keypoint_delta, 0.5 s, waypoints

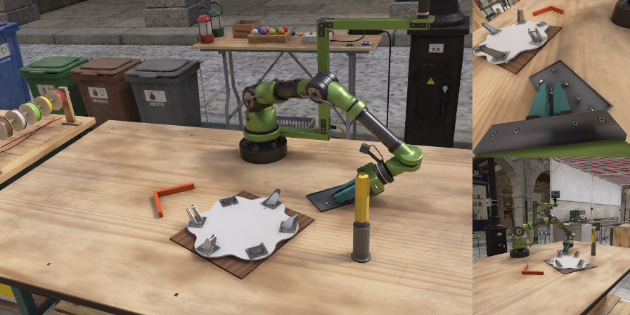R 225 761 1196, -85 52 9, 11 0 99, 14. Camera 783, -5 45 89, 100 10 0

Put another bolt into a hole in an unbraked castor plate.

R500500500500500506499500493
